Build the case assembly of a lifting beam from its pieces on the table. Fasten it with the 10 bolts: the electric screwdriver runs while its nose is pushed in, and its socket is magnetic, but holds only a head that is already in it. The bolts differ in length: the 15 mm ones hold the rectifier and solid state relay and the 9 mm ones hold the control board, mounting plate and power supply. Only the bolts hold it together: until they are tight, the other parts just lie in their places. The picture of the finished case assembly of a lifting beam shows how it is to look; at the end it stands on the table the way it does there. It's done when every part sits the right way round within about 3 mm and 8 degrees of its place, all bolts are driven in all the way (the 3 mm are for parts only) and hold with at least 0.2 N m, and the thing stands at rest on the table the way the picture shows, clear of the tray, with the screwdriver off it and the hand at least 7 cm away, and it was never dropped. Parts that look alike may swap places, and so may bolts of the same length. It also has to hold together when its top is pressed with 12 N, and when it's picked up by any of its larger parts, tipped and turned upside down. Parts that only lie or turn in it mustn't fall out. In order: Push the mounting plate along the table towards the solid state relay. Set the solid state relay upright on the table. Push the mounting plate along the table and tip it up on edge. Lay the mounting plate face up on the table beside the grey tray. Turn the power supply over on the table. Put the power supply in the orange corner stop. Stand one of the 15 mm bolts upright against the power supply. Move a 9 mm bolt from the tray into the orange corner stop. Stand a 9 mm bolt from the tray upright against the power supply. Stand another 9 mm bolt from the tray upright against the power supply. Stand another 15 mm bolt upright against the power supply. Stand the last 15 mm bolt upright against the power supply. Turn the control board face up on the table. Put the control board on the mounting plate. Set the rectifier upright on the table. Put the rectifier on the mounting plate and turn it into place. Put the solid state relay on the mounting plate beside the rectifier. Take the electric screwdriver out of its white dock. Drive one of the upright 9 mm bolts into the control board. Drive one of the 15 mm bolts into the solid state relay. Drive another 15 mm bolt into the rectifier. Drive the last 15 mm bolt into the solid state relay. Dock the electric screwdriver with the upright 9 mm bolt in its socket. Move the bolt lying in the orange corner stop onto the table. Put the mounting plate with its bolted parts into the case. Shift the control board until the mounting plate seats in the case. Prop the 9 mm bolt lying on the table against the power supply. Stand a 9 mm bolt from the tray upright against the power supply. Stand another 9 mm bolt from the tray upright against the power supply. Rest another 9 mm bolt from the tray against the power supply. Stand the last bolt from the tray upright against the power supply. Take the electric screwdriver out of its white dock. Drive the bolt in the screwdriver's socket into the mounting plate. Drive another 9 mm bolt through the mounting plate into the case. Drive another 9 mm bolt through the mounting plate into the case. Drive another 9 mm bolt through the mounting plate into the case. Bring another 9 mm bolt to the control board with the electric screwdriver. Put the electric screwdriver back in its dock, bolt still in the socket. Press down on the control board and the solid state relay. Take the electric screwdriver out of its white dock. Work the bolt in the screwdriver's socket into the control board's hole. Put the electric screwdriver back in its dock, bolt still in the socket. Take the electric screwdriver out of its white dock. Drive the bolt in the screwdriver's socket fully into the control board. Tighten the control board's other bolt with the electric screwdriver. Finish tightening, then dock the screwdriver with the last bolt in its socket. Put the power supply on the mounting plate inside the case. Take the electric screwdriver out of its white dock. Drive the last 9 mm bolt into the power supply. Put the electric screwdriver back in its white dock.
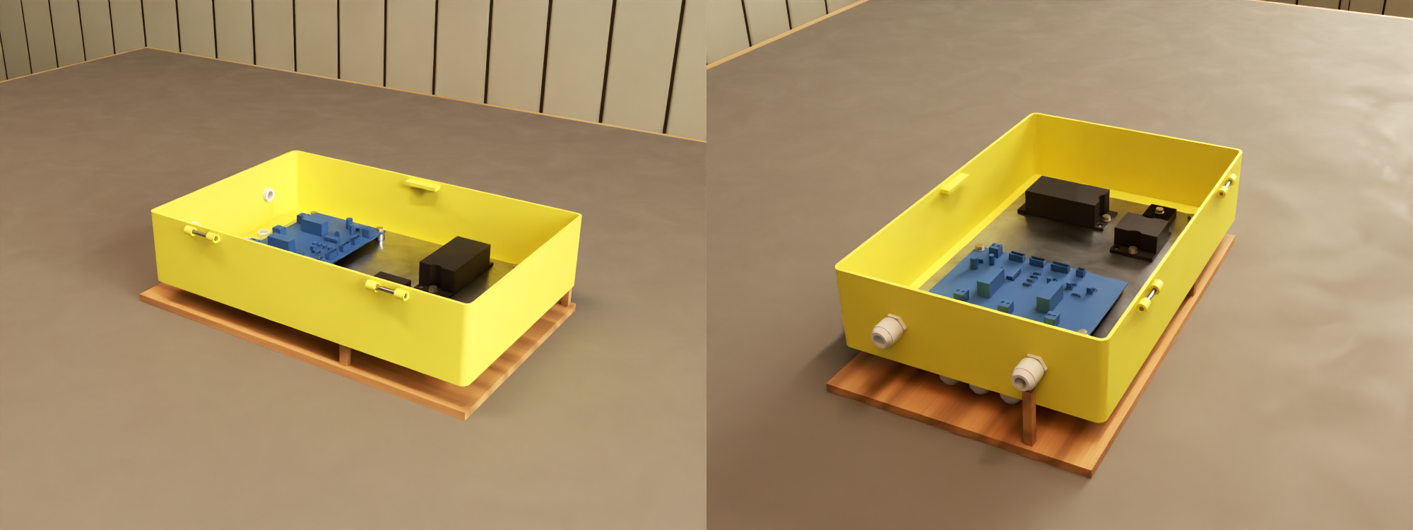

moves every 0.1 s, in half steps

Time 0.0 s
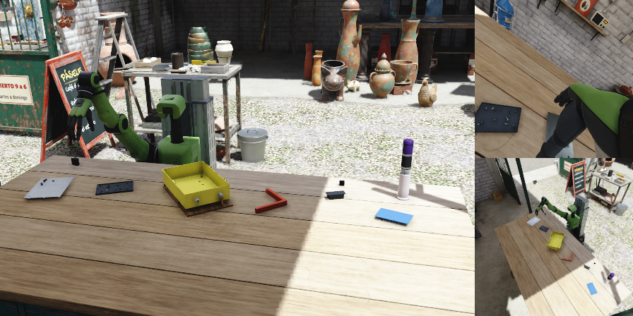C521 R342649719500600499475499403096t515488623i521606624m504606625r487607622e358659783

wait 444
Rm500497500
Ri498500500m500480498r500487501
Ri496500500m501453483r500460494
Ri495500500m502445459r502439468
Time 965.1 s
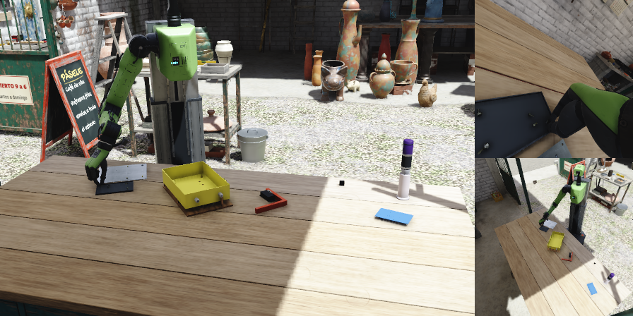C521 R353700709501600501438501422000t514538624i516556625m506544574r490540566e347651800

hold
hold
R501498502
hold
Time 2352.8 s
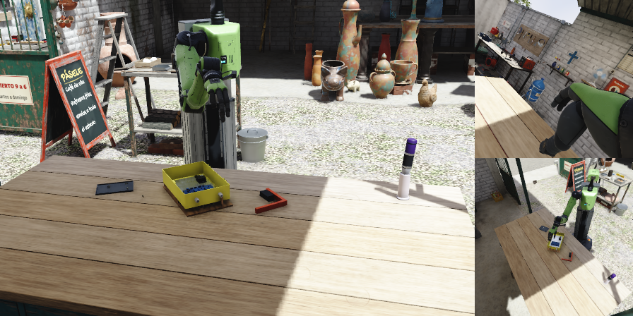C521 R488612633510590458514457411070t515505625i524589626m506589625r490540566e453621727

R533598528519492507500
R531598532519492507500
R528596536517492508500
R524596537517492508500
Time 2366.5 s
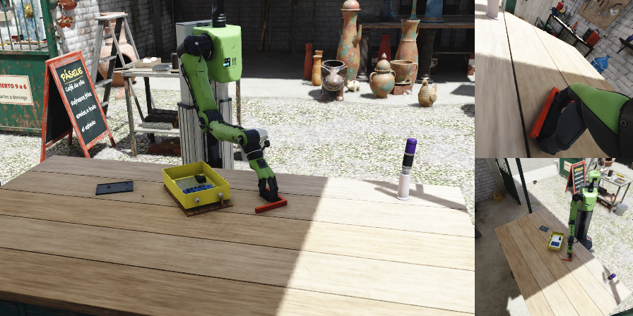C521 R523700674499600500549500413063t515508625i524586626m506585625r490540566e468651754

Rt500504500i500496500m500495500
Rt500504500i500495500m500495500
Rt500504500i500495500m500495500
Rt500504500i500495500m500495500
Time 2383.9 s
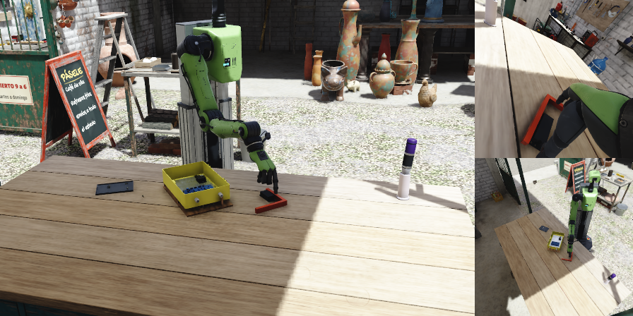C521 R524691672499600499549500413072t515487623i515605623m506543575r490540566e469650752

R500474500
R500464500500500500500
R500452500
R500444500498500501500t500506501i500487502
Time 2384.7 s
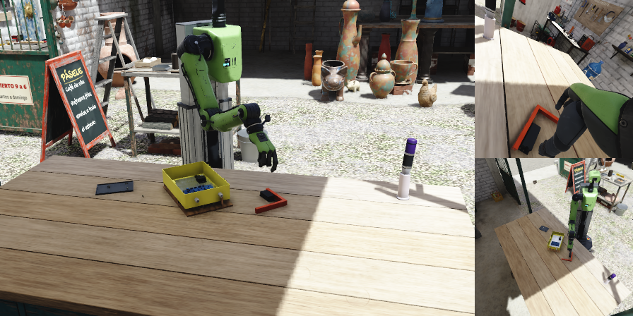C521 R523672672499600498548499413043t515504623i516580612m506543575r490540566e470648749

R500480500t500513484i501489492
Rt500510485i501490499
Rt501511489i502488500
Rt501510496i501488500
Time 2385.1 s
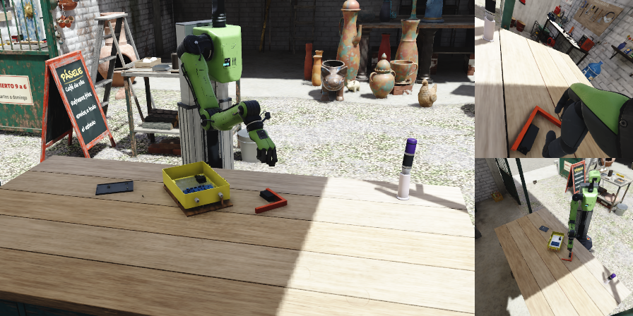C521 R523671672499600498548499412021t516518607i518566608m506543575r490540566e470647749

Rt502510499i501495500
Rt501510500i500496500 B500500498
R490500498500502500500 B500500486
R467500491499508503500t500508500 B500500468
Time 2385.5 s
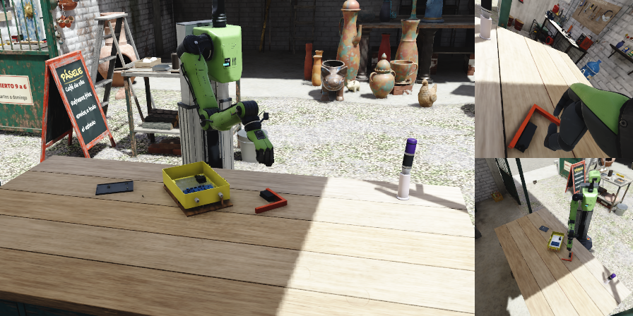C521 R518671671498600498545499411007t517530607i518561608m506543575r490540566e469647749

R438502485497514504500t500500499i501495498m500501499r500500499 B500500450
R424500485497518504500t501507495i502489494m500500497r500500497 B500500441
R437502492499516503500t502514492i504484490m500500497 B500500439
R468500498499508503500i503488493m500500497r500500497 B500500445
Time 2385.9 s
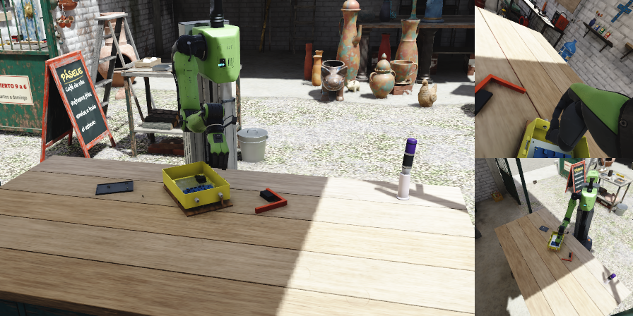C521 R477671664495600498519499402000t518538602i520550603m507543571r490540563e447649750

R502500499500500500500t499497503i498510505m500500502r500500502 B500500458
R538498500501492497500t499495504i498510505r500500503 B500500478
R566498500503484496500
R574498498501482497500
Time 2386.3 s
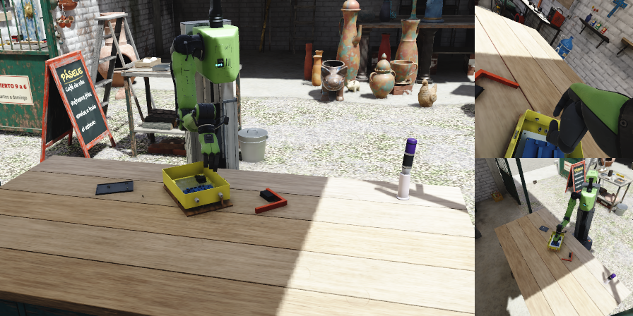C521 R476671664497600499521500402002t517534606i518560608m507543574r490540566e444648752

R557498499501486497500
R531500501501492497500
R512500501
hold
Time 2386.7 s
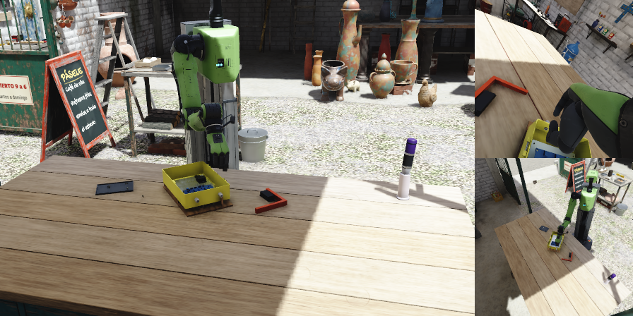C521 R482671664498600499526500403003t517534606i518560608m507543574r490540566e450647751

hold
hold
hold
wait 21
R505492496496500497500
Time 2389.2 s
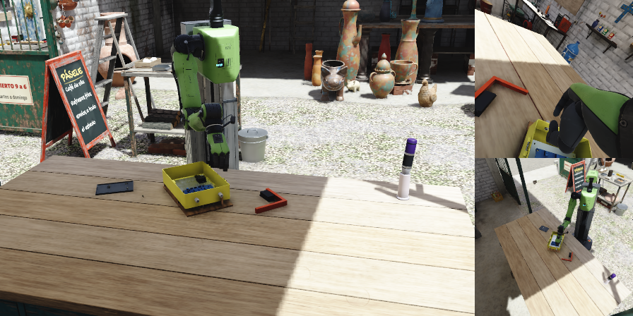C521 R483671664498600499526500403003t517534606i518560608m507543574r490540566e450647751

R511474486490502494500
R519456475482502491500
R525440468476502487500
R525428464472504482500
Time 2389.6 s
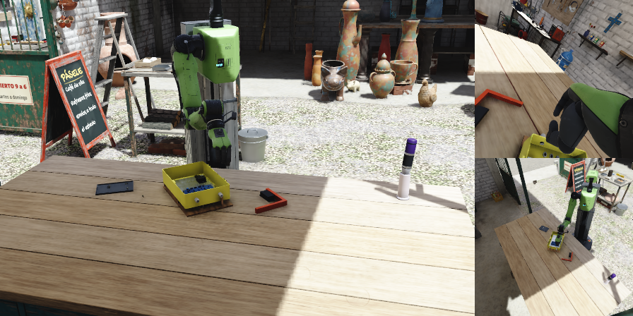C521 R486663660505599489524488404003t517534606i518560608m507543574r490540566e451646750

R520418462468506480500
R513414463466506480500
R508414465466506480500
R503412470466506480500
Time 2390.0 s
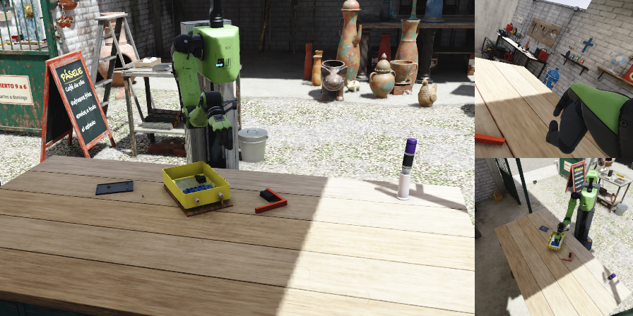C521 R490645651518592466517463409003t517534606i518560608m507543574r490540566e451645749

R498410472466506480500
R491408476466506480500
R483408479466506480500
R474410483466506480500
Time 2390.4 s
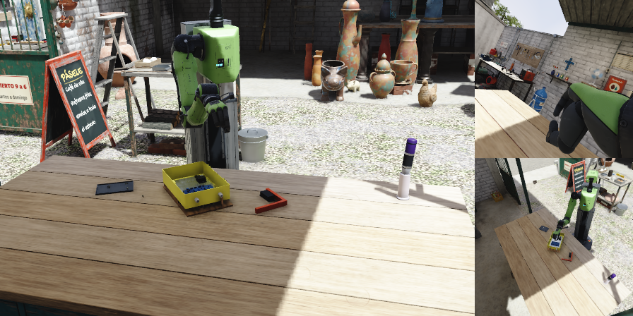C521 R489626645528579445506441419003t517534606i518560608m507543574r490540566e448644747

R468410489466506480500
R461412492468506480500
R455412495467504482500
R446412499467504482500
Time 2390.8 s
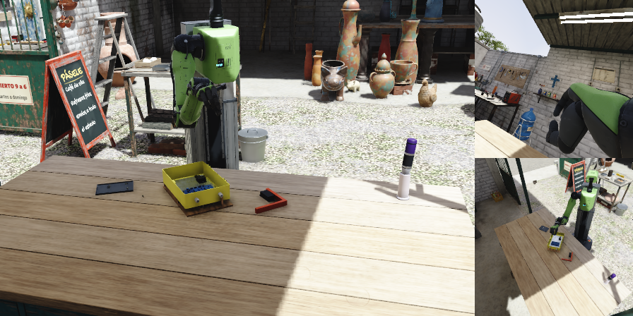C521 R482606642535559428494424435003t517534606i518560608m507543574r490540566e441643745

R439416507467502482500
R431420513468502484500
R424426518469500486500
R416438524474498488500
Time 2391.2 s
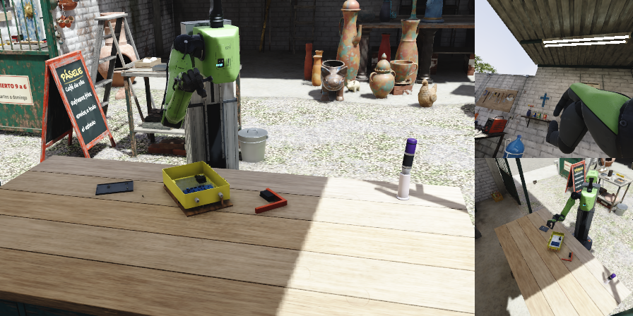C521 R468589644540537416484413454003t517534606i518560608m507543574r490540566e426641745

R409458528481496489500
R405484523494496492500
R408520512508500494500
R419550501522504494500
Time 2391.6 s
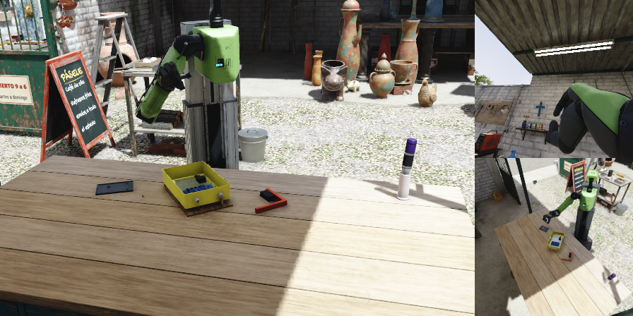C521 R449585649544530416480412458003t517534606i518560608m507543574r490540566e399635750

R429572496528510493500
R437582492531514494500
R441586492531516494500
R444588493531518494500
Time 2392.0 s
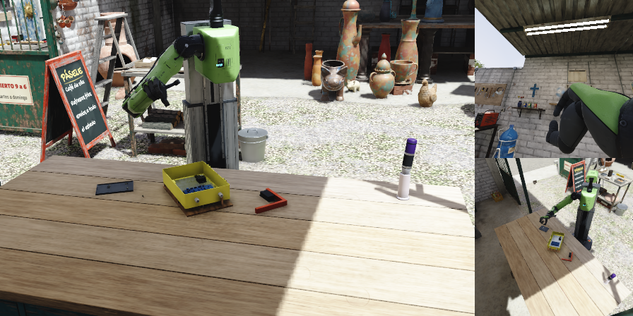C521 R435602647539546420472423442003t517534606i518560608m507543574r490540566e387631757

R448592498531520494500
R451594503531522494500
R454594506531522494500
R456594510529522495500
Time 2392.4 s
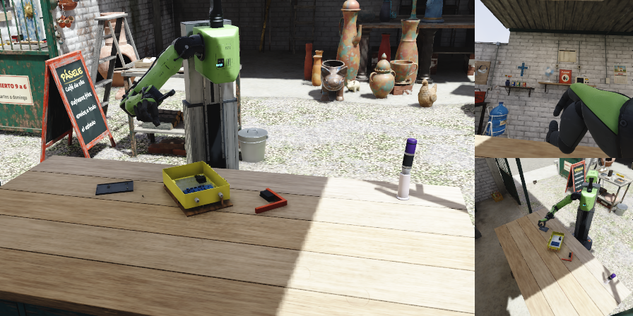C521 R424622648530561426459438433003t517534606i518560608m507543574r490540566e384631761

R459596515529522495500
R461596521529522495500
R463596524529522495500
R464596528529522495500
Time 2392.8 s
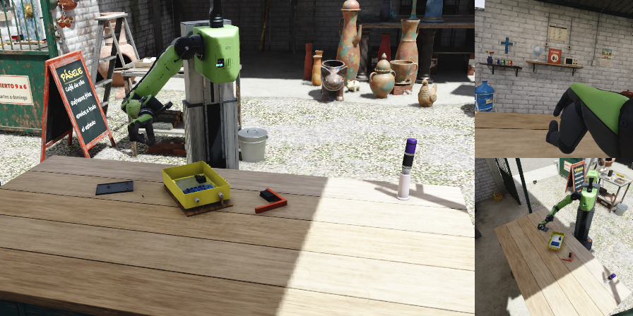C521 R415642652522574436447454429003t517534606i518560608m507543574r490540566e384635765

R468594531528522498500
R471592536528522498500
R475590541528520498500
R478592546530520497500
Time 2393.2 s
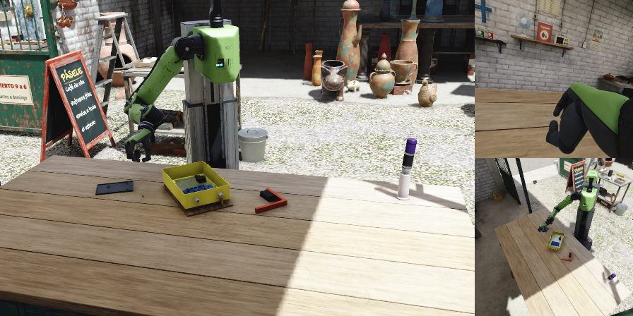C521 R409662659515585449435470430003t517534606i518560608m507543574r490540566e386639769

R482590551530520497500
R484588554530520497500
R487584557528520498500
R490578558528518498500
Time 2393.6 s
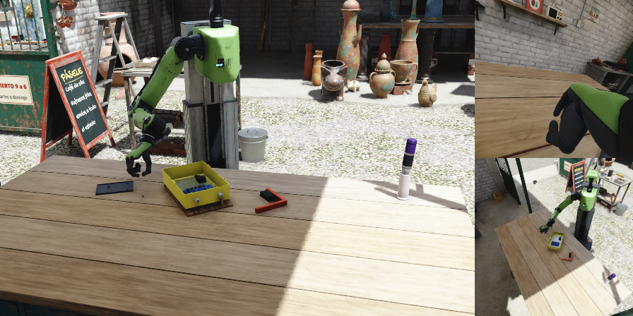C521 R405680671510593466425485436003t517534606i518560608m507543574r490540566e390643773

R494572558526516499500
R496560553524512500500
R499548545520510500500
R501538535515508499500
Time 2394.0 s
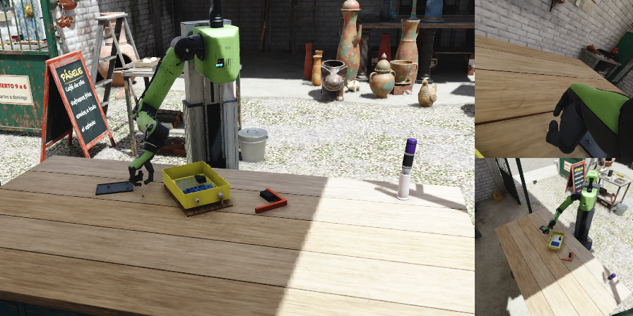C521 R403694682508598481419495442003t517534606i518560608m507543574r490540566e393647776

R501528526511506499500
R500520518509504500500
R501516511
R500512504502502499500
